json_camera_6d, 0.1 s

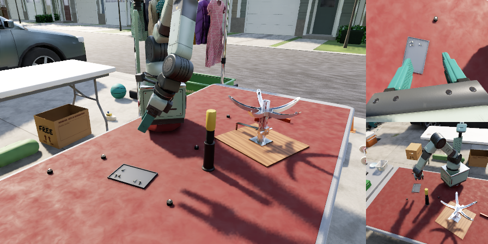R -130 3 894, -51 74 44, 5 -49 87, 62. Camera 548, 1 -92 -40
{"arm": {"position": [-0.130, 0.003, 0.894], "rotation": [-0.858, -0.468, -0.213, 0.049, -0.487, 0.872], "gripper": 0.062}}

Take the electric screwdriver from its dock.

{"arm": {"position": [-0.078, -0.015, 0.888], "rotation": [-0.913, -0.355, -0.202, -0.006, -0.482, 0.876], "gripper": 0.062}}
